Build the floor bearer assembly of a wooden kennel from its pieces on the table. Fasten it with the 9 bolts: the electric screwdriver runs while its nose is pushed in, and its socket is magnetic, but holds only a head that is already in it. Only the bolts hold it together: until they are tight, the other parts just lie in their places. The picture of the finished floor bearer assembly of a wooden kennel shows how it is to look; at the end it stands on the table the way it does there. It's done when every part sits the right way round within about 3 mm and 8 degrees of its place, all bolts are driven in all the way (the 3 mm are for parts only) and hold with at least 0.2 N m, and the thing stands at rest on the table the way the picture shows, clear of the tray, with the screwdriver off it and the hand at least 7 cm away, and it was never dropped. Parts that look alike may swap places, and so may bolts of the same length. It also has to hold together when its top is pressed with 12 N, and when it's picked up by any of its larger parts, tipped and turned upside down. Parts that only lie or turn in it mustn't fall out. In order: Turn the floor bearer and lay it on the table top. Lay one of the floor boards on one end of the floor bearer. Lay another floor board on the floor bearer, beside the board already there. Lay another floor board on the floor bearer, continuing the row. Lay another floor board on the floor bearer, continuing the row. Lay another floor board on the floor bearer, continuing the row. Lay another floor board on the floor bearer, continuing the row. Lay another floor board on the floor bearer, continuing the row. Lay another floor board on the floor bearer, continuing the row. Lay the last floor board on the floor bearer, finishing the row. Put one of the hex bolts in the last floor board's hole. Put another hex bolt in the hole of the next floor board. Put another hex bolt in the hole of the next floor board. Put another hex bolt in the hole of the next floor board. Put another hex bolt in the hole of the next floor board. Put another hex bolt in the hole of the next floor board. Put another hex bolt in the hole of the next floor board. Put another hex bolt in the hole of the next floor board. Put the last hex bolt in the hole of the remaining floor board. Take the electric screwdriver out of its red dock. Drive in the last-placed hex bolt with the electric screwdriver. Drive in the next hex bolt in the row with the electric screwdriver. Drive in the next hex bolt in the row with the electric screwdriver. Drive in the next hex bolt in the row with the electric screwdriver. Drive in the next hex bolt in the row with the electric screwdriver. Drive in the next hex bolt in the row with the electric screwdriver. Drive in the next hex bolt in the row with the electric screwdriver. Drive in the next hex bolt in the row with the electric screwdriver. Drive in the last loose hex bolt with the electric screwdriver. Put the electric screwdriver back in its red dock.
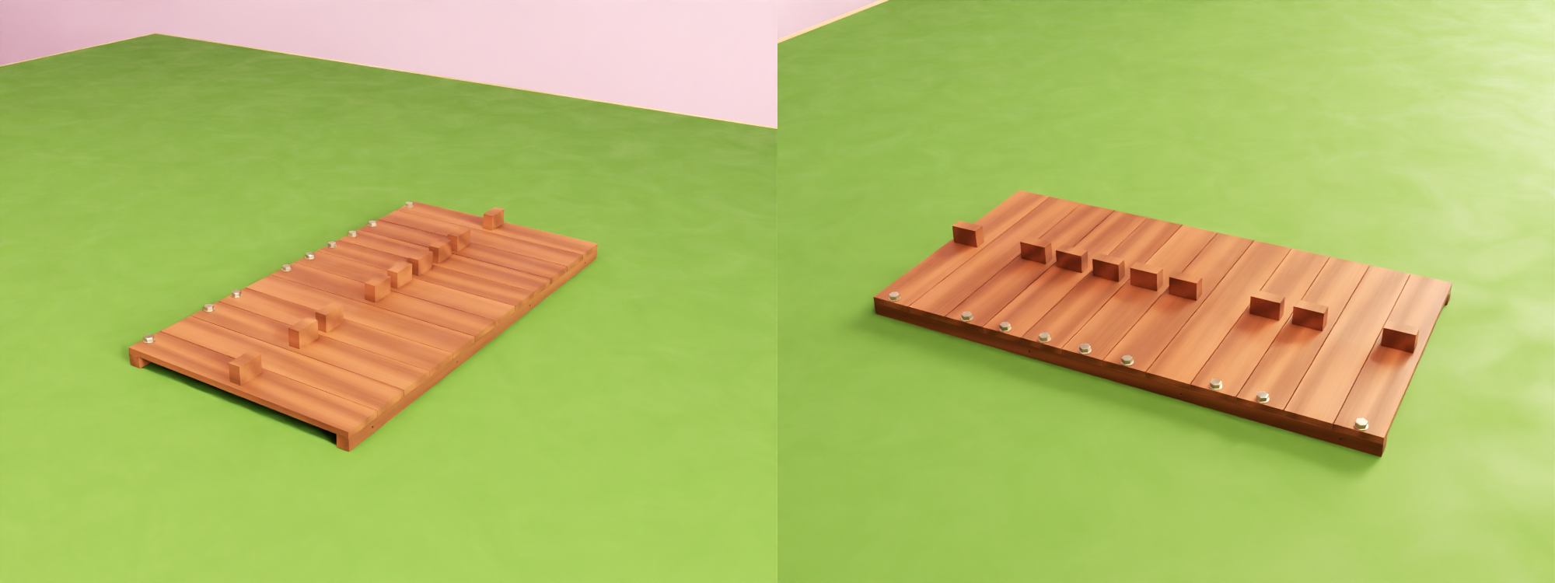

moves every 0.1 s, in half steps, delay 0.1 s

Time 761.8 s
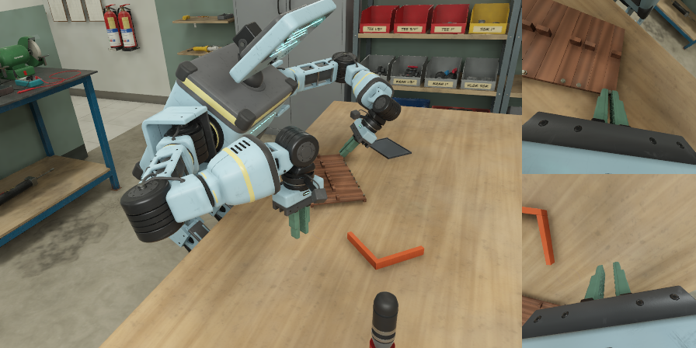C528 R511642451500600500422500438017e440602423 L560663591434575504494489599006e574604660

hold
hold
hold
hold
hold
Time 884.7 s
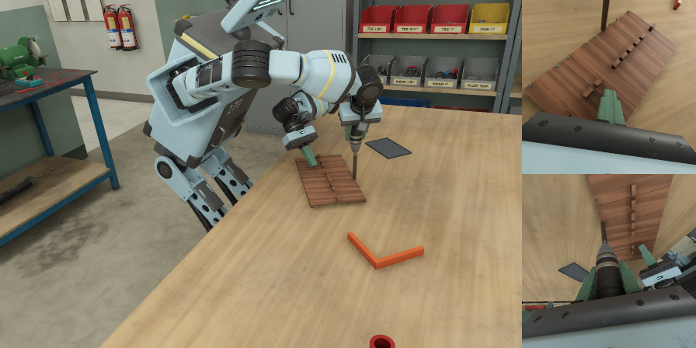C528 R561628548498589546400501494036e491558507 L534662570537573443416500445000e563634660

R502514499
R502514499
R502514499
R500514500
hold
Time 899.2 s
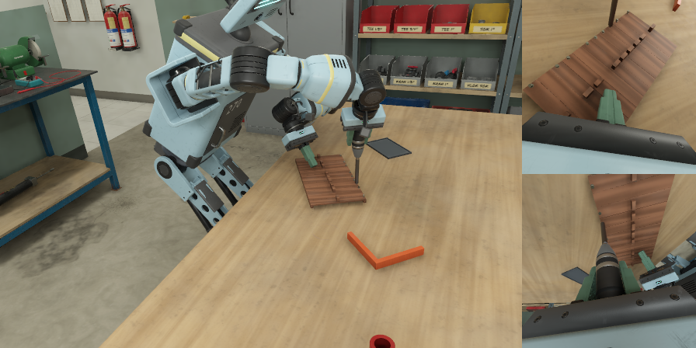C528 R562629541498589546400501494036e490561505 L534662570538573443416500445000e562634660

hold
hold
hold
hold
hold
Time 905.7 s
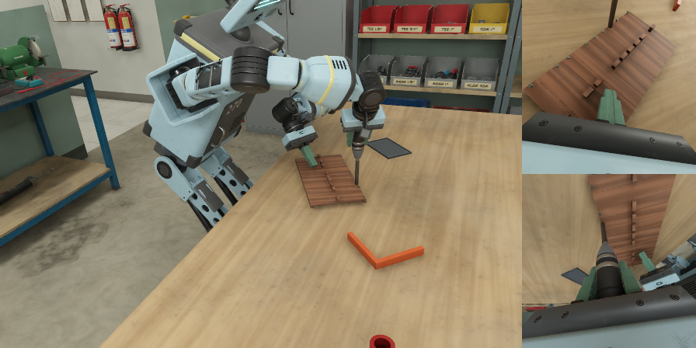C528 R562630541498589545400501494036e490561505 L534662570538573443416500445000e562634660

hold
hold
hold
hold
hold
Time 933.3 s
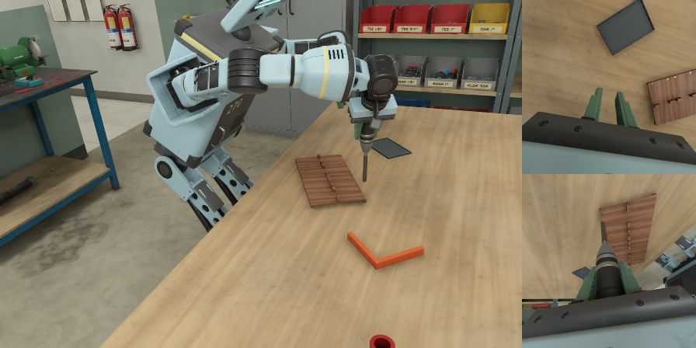C528 R563616522498589546400501494036e488561503 L568631629520597491460500408024e573594708

L548492585508474521500
L544492578506478517500
L538494566505482515500
L530496550504486512500e480488531
L521498532502490508500
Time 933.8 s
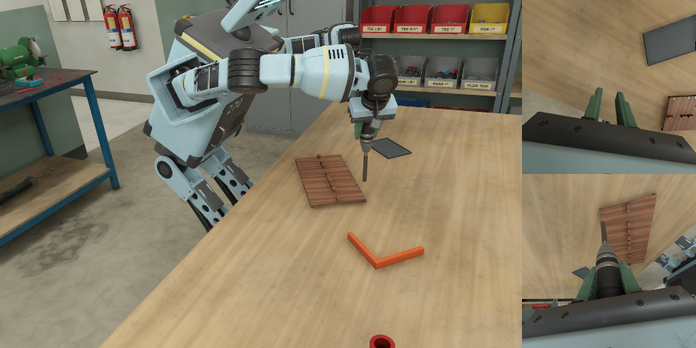C528 R563616522498589546400501494036e488561503 L580629650504600499480500402024e565592724

L512498519500494504500
hold
hold
hold
hold
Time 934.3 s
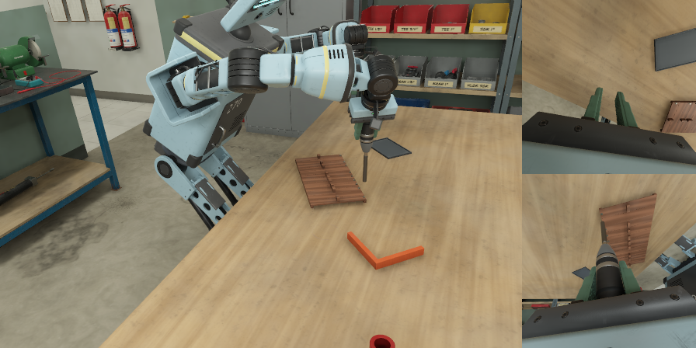C528 R563616522498589546400501494036e488561503 L583629655500600500485500401024e562590727

hold
B501498500
B503494500
B507488500
B510482500
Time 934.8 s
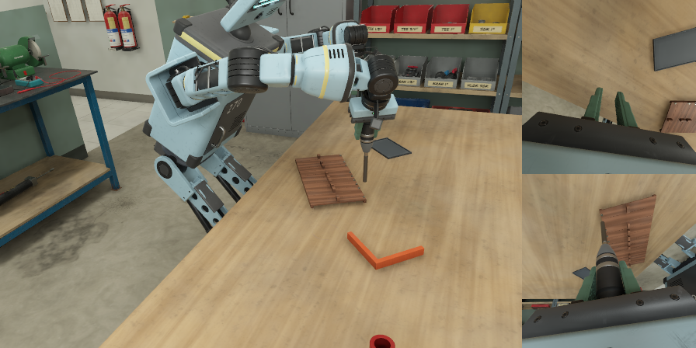C528 R563616521498589546400501494036e488561502 L583629653500600500485500401024e563590726

B513477500
B515473500
B517470500
B519467500
B521465500
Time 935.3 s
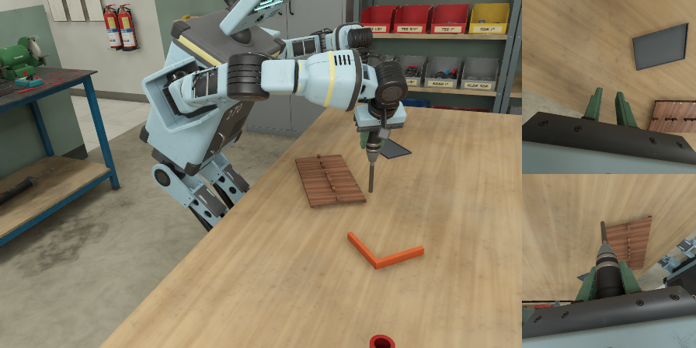C528 R564616505498589546400501494036e488561488 L584629637500600500485500401024e563590712

B521464501
B521463501
B520464500
B519466500
B518468500
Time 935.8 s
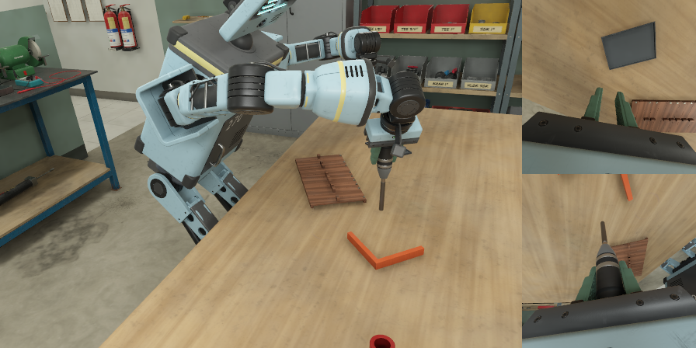C528 R565616482498589546400501494036e490561465 L585629615500600500485500401024e564590690

B516472500
B514476500
B511481500
B508486500
B505491500
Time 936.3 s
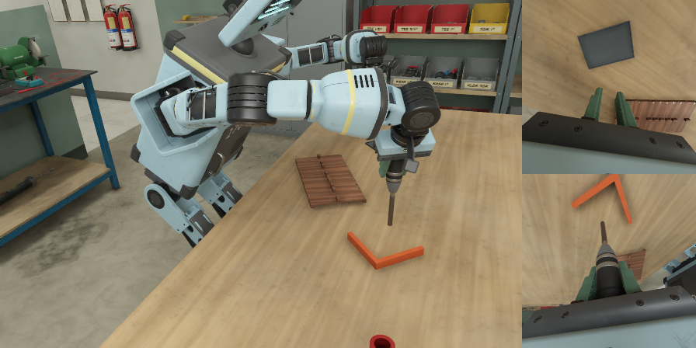C528 R566616467498589546400501494036e491561449 L586629599500600500485500401024e565590673

hold
hold
hold
hold
hold
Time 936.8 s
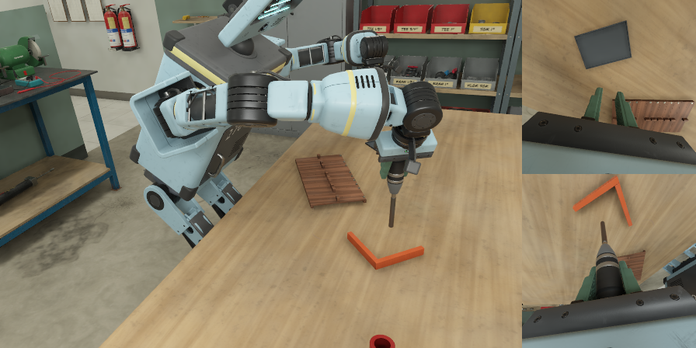C528 R566616466498589546400501494036e491561446 L586629598500600500485500401024e565590670

hold
hold
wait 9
R500496500
R500482500
R500460500
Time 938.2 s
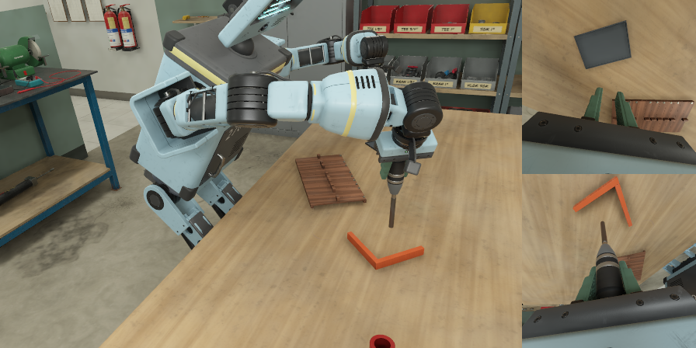C528 R566616465498589546400501494036e491561446 L586629598500600500485500401024e565590670

R495434496497490499500
R489416488493478499500
R477432472487454497500
R460464453482430496500
R449486439480418492500
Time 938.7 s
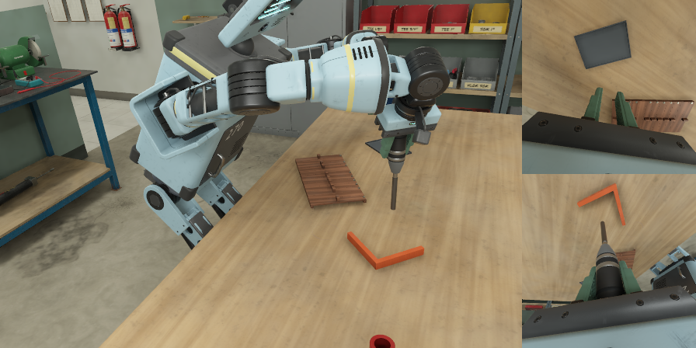C528 R563600462491591540403501476036e492555450 L586628598500600500485500401024e565590670

R441490429480416488500
R437494420481414485500e443478468
R436494414485416483500
R441496406490418485500
R448500403494420488500
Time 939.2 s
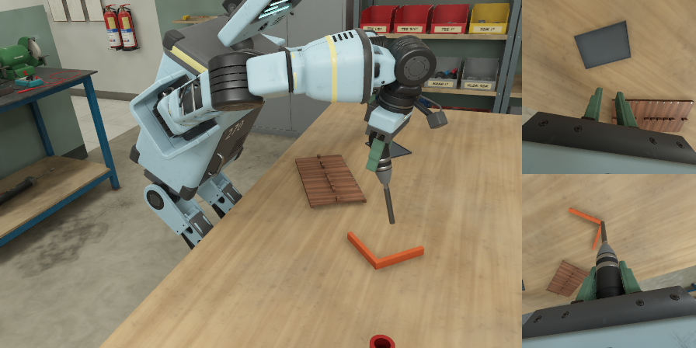C528 R548598442482598512447500415036e482551444 L586628598500600500485500401024e565590671

R458500400496422488500
R466498398498424492500e466512481
R475498394500424496500
R483498392500424500500
R492498396499424503500
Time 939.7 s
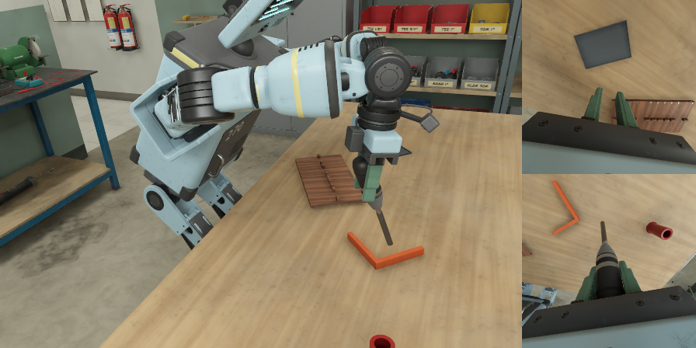C528 R537598415488599498517500401036e471555437 L586629598500600500485500401024e565591670

R500498403496426505500
R507498411494426505500
R513500419490426507500
R516500425487424509500
R516500429482420509500
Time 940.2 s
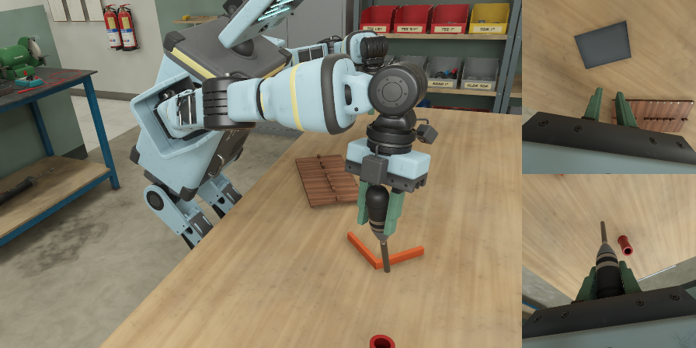C528 R537598390488598487576501435036e482560441 L586629598500600500485500401024e565591670

R513500433478416509500
R507502438476414506500
R501502445478418500500e422486461
R495504455481426498500
R494502470485438497500
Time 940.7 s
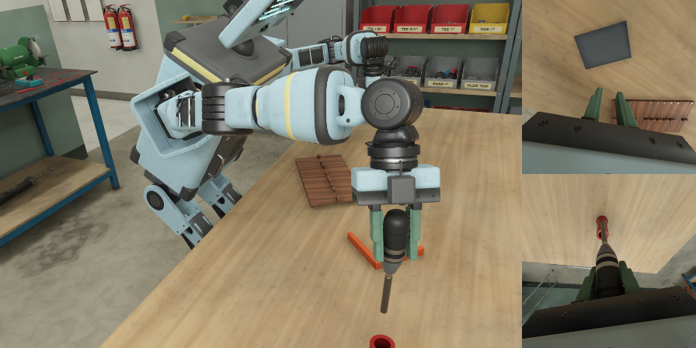C528 R539599372501593463600501504036e477561438 L586629598500600500485500401024e565591670

R495502480489456496500
R495500487494472496500
R499498494496488497500
hold
hold
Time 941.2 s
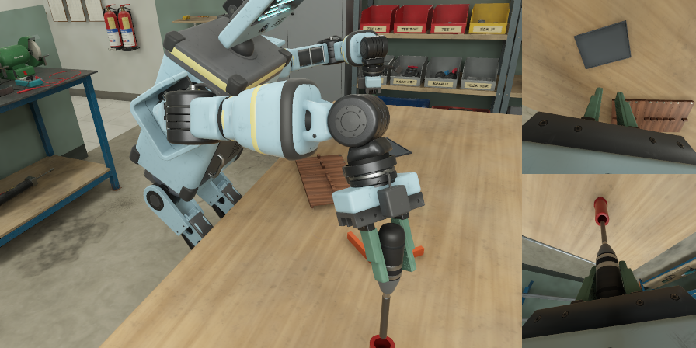C528 R538600366517589458592501539036e465561432 L586629598500600500485500401024e565591670

R498498501500500500500
hold
hold
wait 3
R500500500
R500510500
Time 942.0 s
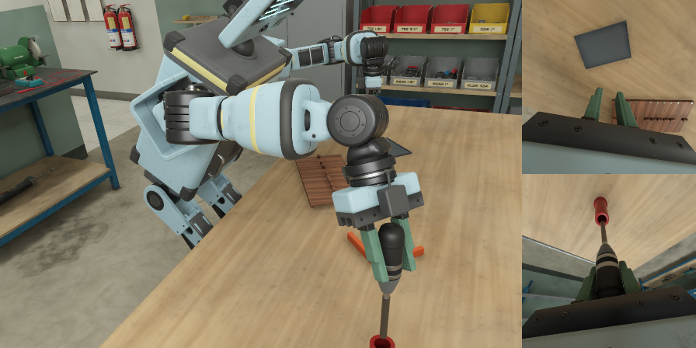C528 R538600366517589458592501539036e464561432 L586629598500600500485500401024e565591670

R500520500
R500532500
R500542500
R498558501
R498568501
